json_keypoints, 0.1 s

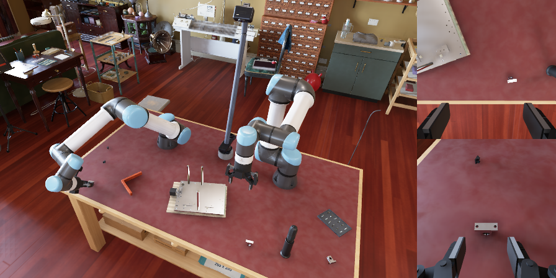R 648 -598 64, -68 -18 -71, -25 97 -1, 52. L 498 260 314, 2 0 -100, 0 100 0, 85. Camera 1371 488 1252, -72 -33 -61, -42 91 2
{"right": {"points": [730.4, -576.7, 149.1, 657.3, -633.1, 64.3, 639.6, -563.2, 63.8]}, "left": {"points": [496.4, 259.7, 433.5, 498.3, 312.3, 313.5, 498.3, 206.9, 313.6]}}

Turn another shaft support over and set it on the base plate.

{"right": {"points": [728.4, -577.8, 147.1, 655.4, -634.2, 62.3, 637.6, -564.3, 61.8]}}
